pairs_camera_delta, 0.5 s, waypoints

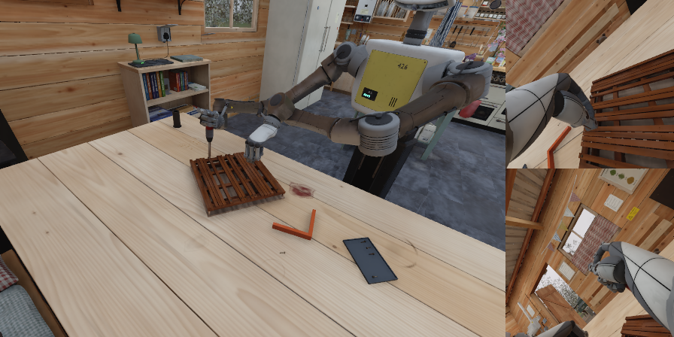R -125 -187 868, 56 31 -77, -79 -9 -61, 0, tips 25 83 120, 25 84 99, 6 43 74, -12 37 68. L 0 -24 865, -12 88 46, 62 -29 73, 0, tips 19 -46 122, 20 -56 123, 7 -47 74, -11 -45 66. Base. Camera 605, 9 -82 -57

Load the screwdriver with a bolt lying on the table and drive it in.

R: position x=-1 y=+5 z=+3 rotation rx=+0.3 ry=-0.2 rz=+0.2 grip=+1 thumb thumb_x=+3 thumb_y=+13 thumb_z=-11 index index_x=-1 index_y=-6 index_z=-1 middle middle_x=+0 middle_y=+1 middle_z=-3 ring ring_x=-1 ring_y=+3 ring_z=-3 | L: position x=+0 y=+0 z=+0 thumb thumb_x=+1 thumb_y=-1 thumb_z=+0 index index_x=+0 index_y=+2 index_z=-1 middle middle_x=+0 middle_y=+0 middle_z=+0 ring ring_x=+0 ring_y=+0 ring_z=-1 | base forward=+0 left=-1 turn_left=+0.0
